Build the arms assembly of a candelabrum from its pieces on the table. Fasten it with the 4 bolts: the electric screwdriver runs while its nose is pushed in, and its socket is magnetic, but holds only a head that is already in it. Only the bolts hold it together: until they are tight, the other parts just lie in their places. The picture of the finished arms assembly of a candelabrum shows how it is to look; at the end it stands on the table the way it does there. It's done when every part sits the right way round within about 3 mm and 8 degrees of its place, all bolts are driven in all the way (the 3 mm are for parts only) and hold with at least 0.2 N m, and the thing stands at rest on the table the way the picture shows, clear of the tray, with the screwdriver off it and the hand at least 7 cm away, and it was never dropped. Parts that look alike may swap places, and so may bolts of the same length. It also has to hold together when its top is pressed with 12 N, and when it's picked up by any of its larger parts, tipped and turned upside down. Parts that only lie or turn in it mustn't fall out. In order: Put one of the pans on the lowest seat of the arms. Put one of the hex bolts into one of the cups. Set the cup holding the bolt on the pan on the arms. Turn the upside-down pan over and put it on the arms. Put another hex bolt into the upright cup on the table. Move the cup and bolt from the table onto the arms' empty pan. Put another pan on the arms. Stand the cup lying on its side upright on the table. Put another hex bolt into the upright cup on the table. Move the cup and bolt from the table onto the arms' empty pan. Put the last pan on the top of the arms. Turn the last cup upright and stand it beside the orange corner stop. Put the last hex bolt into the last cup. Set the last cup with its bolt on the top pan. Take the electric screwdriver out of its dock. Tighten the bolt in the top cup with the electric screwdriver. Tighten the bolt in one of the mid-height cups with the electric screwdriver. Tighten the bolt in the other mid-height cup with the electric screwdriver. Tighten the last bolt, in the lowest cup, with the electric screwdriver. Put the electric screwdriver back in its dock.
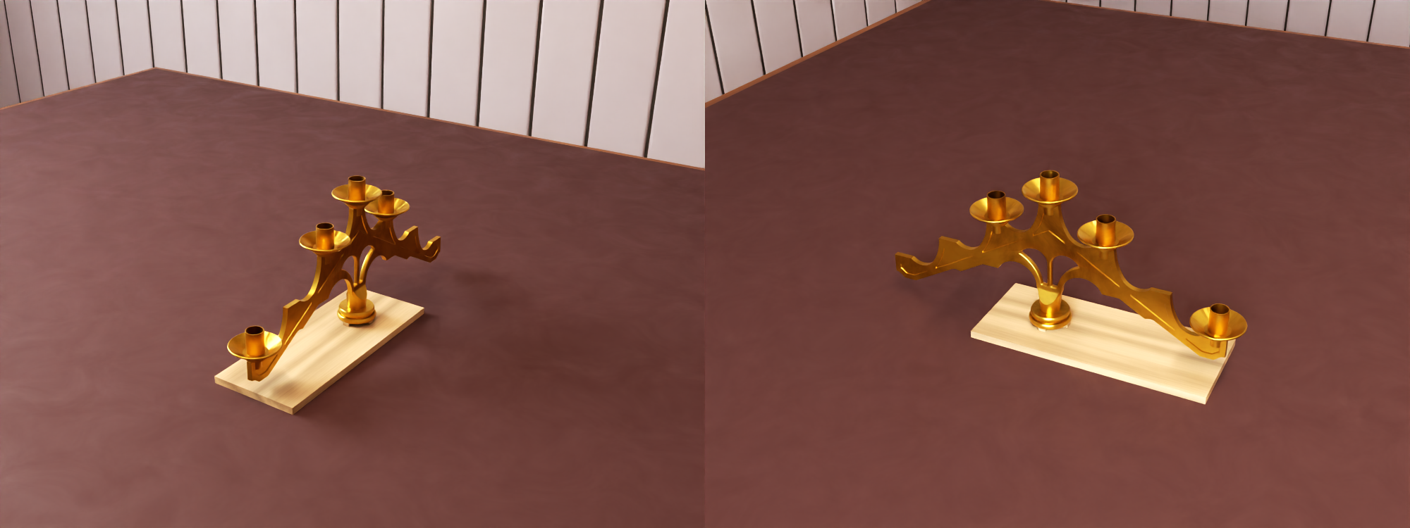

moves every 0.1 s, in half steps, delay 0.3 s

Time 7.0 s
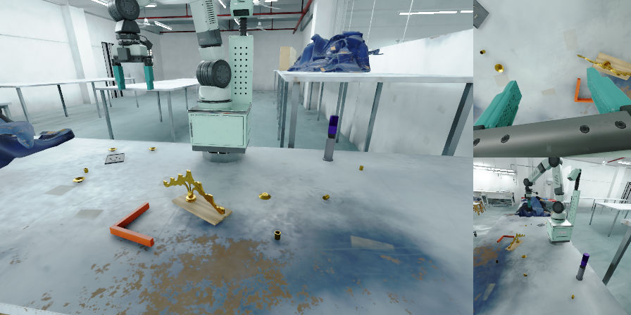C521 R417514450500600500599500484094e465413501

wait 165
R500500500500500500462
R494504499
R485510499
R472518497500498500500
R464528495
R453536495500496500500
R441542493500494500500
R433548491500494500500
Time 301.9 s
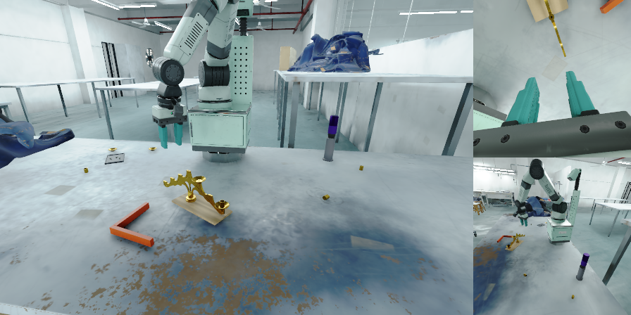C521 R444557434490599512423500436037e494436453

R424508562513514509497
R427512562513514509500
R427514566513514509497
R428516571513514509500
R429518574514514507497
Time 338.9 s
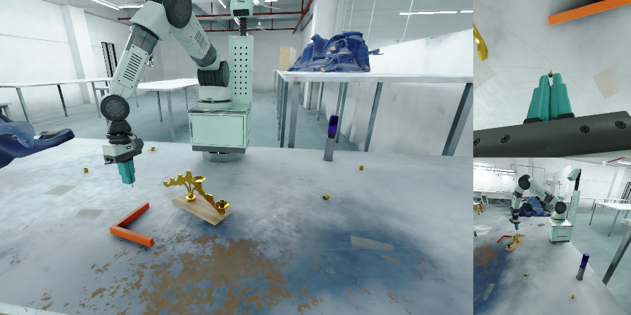C521 R414580413500600500455500411006e451454441

R423480564500516500500
R420486565500516500500
R419492562500516500500
R418496566500518500500
R418500566500518500500
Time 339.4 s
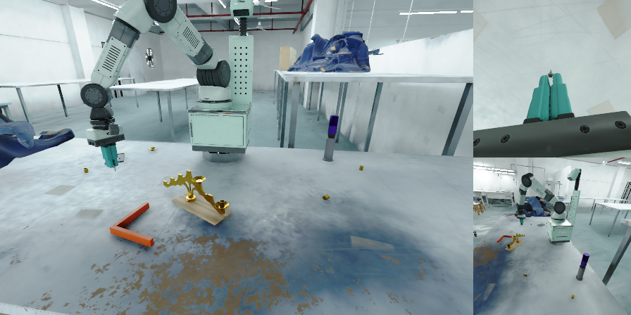C521 R392574431500600500443500418006e438451450

R418506566500516500500
R419510564500514500500
R416514561500514500500
R417520559500514500500
R425524552499512502500
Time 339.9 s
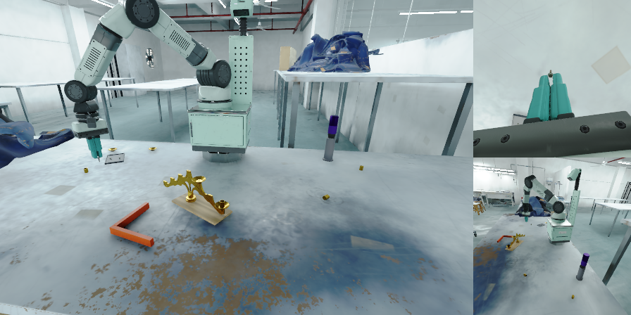C521 R370574448500600500431500428006e422456458

R434526547499510502500
R442522545502508501500
R451520540502506501500
R465520529500504500500
R475520519
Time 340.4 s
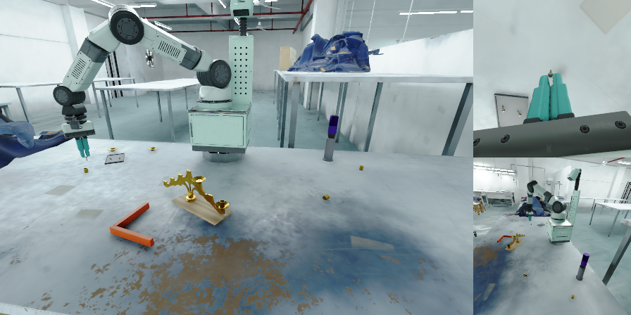C521 R349580463500600500423500436006e408467465

R487518509
R497514501499502502500
R501512498
R502506501
R502502501
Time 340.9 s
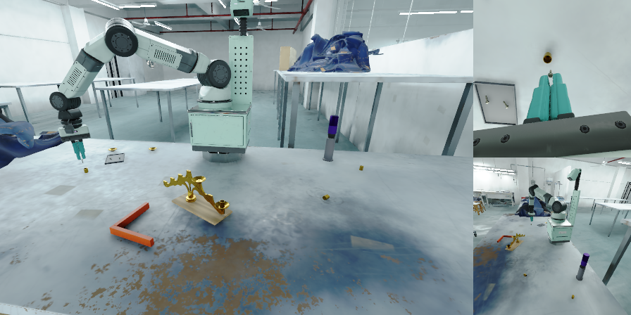C521 R342585469500600500421500438006e404473468

hold
hold
hold
hold
hold
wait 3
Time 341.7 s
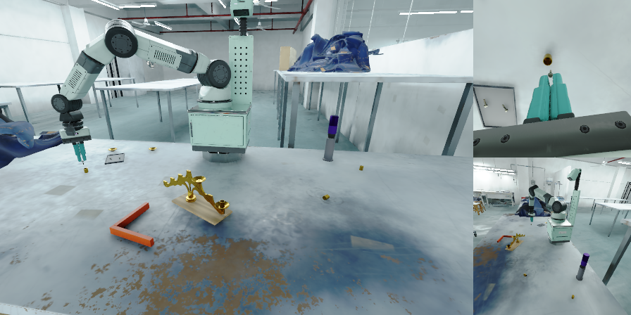C521 R342586469500600500421500439006e404474468

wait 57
R501502498
R507508495
R511516492
R510524494
R504526496
R504522497
R500516500
R500510500
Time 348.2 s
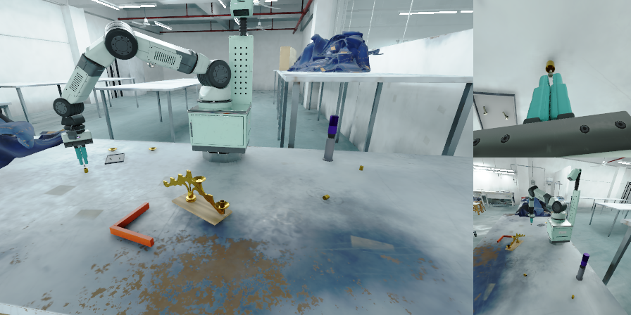C521 R344591468500600500421500439006e403476467

R500504500
hold
hold
hold
hold
hold
